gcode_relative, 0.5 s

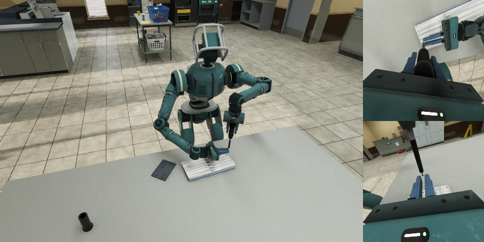R 499 -33 97, 0 99 -15, 100 0 0, 8. L 498 -20 244, 0 0 -100, -50 -87 0, 35. Base. Camera 1366 -572 999, -79 23 -57, 28 96 0

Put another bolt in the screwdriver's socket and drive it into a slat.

T1 G91 G1 X0.3 Y-42.6 Z-4.2 A-7.0 B0.2 C0.0 S0.3
T2 G91 G1 X-12.2 Y9.4 Z-33.1 A0.0 B0.0 C0.0 S0.0
